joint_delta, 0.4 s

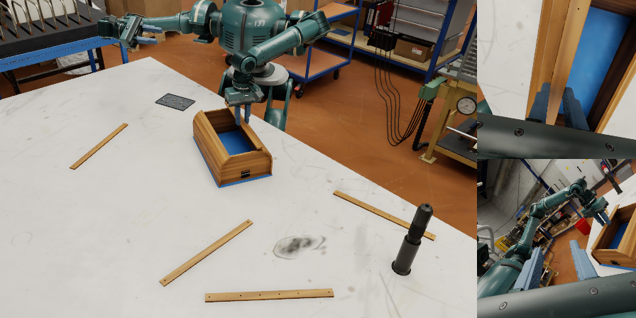R joints 71 74 -56 96 -9 72 -43, 426 -239 1095, 0 100 0, 86 0 -50, 40. L joints 117 18 -126 69 -55 76 78, 561 133 895, 0 0 -100, 63 -78 0, 21. Torso joints 260. Base. Camera 1648 469 1586, -76 -24 -60, -31 95 1

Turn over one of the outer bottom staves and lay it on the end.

R500500500500500500502500 L498501499501499497501499
